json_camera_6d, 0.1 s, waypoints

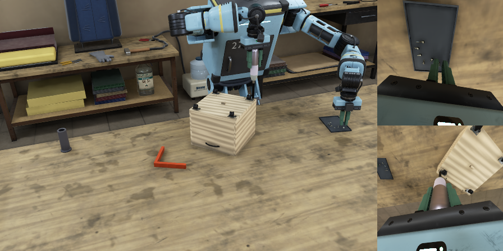R 275 -256 1567, 5 88 47, -95 19 -25, 32. L 715 -15 1724, 4 88 47, 100 0 -9, 10. Base. Camera 1622, -5 -88 -47
{"right": {"position": [0.275, -0.256, 1.567], "rotation": [0.312, 0.435, -0.845, -0.949, 0.185, -0.255], "gripper": 0.032}, "left": {"position": [0.715, -0.015, 1.724], "rotation": [0.084, -0.469, 0.879, 0.996, 0.003, -0.094], "gripper": 0.010}, "base": [0.000, 0.000, 0.000]}

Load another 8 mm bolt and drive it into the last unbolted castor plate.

{"right": {"position": [0.275, -0.253, 1.569], "rotation": [0.311, 0.435, -0.845, -0.949, 0.185, -0.254], "gripper": 0.000}, "left": {"position": [0.715, -0.013, 1.725], "rotation": [0.078, -0.469, 0.880, 0.996, 0.002, -0.087], "gripper": 0.010}, "base": [0.000, -0.001, 0.000]}
